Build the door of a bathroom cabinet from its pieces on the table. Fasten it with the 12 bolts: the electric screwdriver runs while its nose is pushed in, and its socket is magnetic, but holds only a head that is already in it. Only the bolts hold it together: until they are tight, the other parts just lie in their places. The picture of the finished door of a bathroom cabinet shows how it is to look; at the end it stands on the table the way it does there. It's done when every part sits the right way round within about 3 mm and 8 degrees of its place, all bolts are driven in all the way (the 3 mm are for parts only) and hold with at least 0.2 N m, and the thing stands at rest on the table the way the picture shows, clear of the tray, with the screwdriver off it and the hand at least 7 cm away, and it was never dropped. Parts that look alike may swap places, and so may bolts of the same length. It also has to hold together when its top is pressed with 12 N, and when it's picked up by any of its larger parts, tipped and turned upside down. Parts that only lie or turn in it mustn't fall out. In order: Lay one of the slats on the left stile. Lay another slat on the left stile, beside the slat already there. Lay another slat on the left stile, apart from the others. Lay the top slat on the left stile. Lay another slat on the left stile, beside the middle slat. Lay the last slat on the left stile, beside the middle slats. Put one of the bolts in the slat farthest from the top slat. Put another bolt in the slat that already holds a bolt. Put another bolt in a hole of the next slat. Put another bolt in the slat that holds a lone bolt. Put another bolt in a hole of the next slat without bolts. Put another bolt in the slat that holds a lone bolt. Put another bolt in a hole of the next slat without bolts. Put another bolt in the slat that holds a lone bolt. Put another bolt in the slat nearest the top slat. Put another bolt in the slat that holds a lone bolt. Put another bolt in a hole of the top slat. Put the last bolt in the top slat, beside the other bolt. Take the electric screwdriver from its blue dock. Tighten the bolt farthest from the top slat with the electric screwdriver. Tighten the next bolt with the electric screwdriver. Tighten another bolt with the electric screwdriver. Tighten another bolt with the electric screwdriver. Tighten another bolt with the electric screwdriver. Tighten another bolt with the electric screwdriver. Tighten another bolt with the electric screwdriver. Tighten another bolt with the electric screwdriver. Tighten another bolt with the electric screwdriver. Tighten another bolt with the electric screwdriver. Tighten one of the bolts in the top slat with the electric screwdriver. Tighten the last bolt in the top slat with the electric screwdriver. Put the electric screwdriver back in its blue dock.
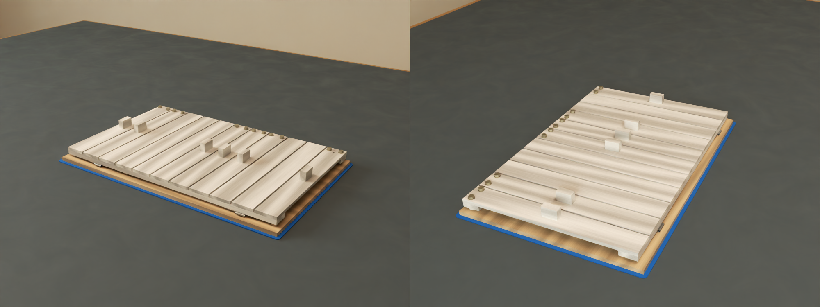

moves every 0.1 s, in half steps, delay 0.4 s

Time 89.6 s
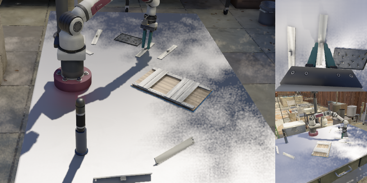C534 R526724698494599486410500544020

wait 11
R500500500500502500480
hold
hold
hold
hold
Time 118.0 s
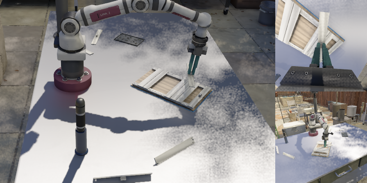C534 R575706602492599494598507484007

R506550479497518497500
R504544492
R502532499500502497500
R500514500
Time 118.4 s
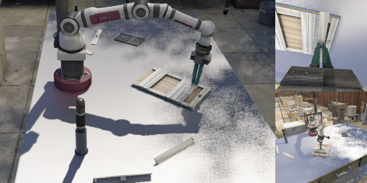C534 R577711590494600492586501448007

hold
hold
hold
hold
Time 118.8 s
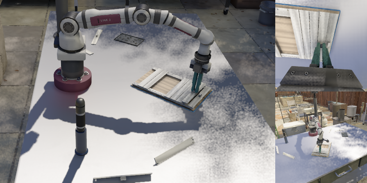C534 R578718589495600492584500445007

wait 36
R500504500
R500508500
R500510500500498500500
R500510500
R500508500
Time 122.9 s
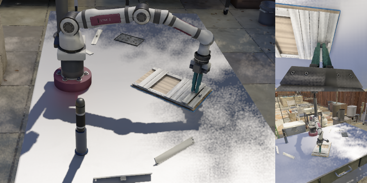C534 R577719589495600492584500446007

R500506500
R500506500
hold
hold
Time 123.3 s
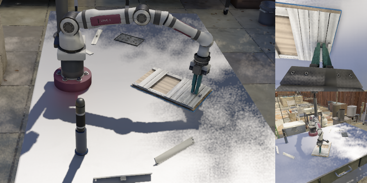C534 R577720589495600492584500446007

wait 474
R500504500500500500514
R500504500500500500513
hold
hold
hold
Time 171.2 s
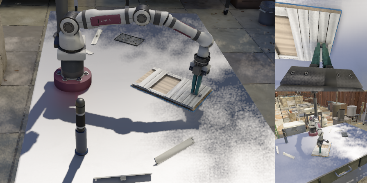C534 R578721589495600492584500446008

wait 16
R500490500
R500474500
R497454503
R492438506500500503500
R471444524502496509500
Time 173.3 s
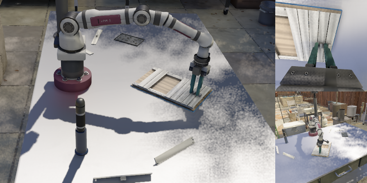C534 R578720589495600492584500446020

R443466547506490513500
R426484564506488516500
R420492569506486516500
R417496572504486515500
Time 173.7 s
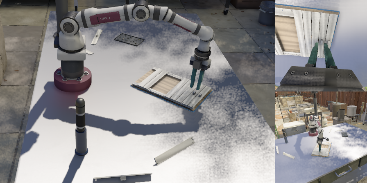C534 R576710590494600492584501446020

R415500573506486513500
R415500573506484513500
R414498572505484512500
R415498570506484510500
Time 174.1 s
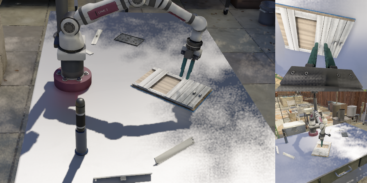C534 R561707603485599495589511455020

R415498570505484509500
R416498568504482507500
R414498569505480506500
R414500569505480506500
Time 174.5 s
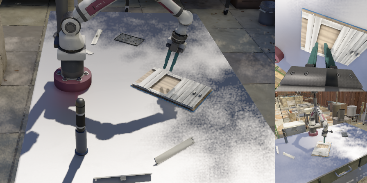C534 R543706618479598495592518466020

R413500567505478506500
R412500566505476503500
R412498563506476501500
R412498563506474501500
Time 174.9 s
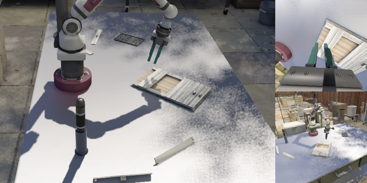C534 R525706633476597495595522480020

R413498562507474502500
R413498562507472502500
R413500562507470499500
R411500561509468498500
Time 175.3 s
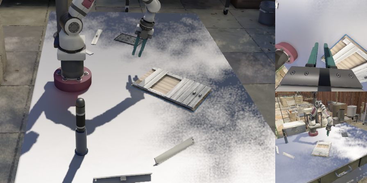C534 R507706646477597493597523497020

R411498561510466497500
R411498559510466497500
R411500559512466498500
R410500557514466498500
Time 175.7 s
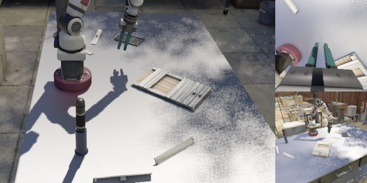C534 R489706659480598491596521519020

R408500558514466498500
R408498558517468499500
R408498558517468499500
R410502557518470500500
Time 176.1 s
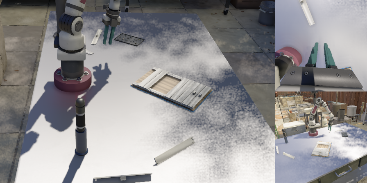C534 R470705671486599494588515545020

R411508556517472502500
R428526547515478503500
R447546534511486504500
R471550519507494502500
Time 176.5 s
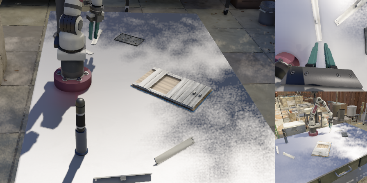C534 R451705683490600501575507566020

R489540509504498502500
R497526503
hold
hold
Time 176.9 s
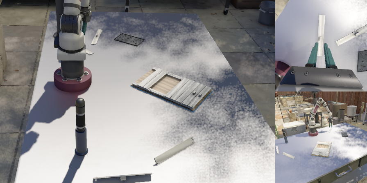C534 R437713691489599508565501576020

hold
hold
hold
hold
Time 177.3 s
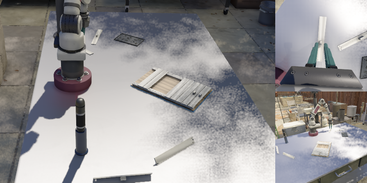C534 R437717691489599509565501576020

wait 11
R500504500
R499514498502498499500
R499522498
R499524498
R498524501
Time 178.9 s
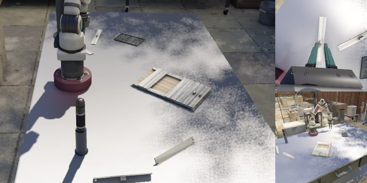C534 R437717691488599509565500576020

R500522500
R500516500
hold
hold
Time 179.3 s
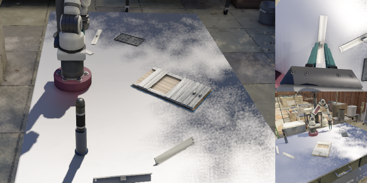C534 R436722691489599510564500577020

hold
hold
hold
hold
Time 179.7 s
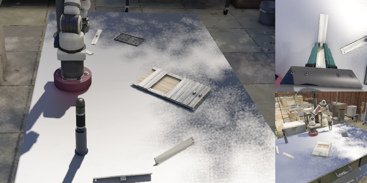C534 R436724691489599510564500577020

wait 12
R500500500500500500480
hold
hold
hold
hold
hold
hold
hold
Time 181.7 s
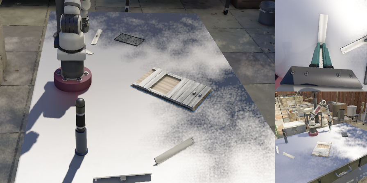C534 R436724691489599510564500577007

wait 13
R500492500
R500478500500500503500
R502456499
R504438499498502501500
R521434491497508500500
R543440477494514499500
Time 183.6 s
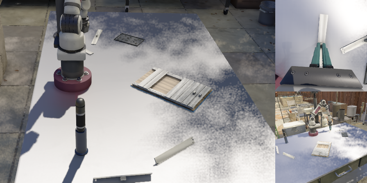C534 R436723691489599510564500577007

R566460466492520499500
R582484458490528501500
R591498456490532501500
R594500453492534499500
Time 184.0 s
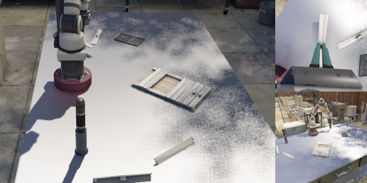C534 R439710690488599510567501574007

R592500452492536499500
R592502452493536498500
R590502451494536499500
R591502450494536499500
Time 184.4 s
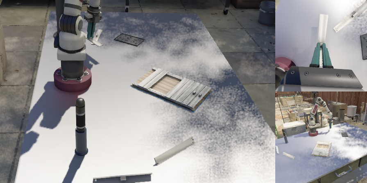C534 R459706680487599507583507556007

R590500449494536499500
R590500446496536498500
R589500444497534497500
R586500444499534498500
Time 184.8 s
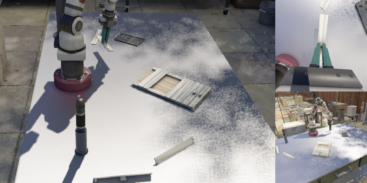C534 R475706672487599507593510535007

R585500442499532498500
R586500441497532497500
R585500440497530497500
R584500438499528496500
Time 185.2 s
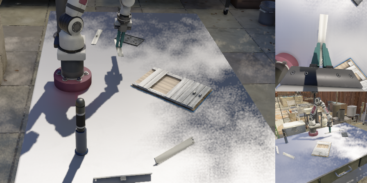C534 R494706660488599509599511510007

R580500433499528496500
R577500430498528494500
R575500427498526494500
R575500424498524494500
